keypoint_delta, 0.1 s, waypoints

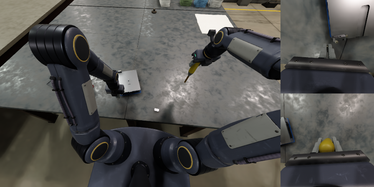R 314 427 450, -3 92 39, 100 1 5, 34. L -163 655 365, -1 100 0, 100 1 -5, 6. Base. Camera 691, 0 86 51, 100 0 0

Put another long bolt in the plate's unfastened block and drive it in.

R499498501535501501468500497 L452493500497500501508500500 B500500500
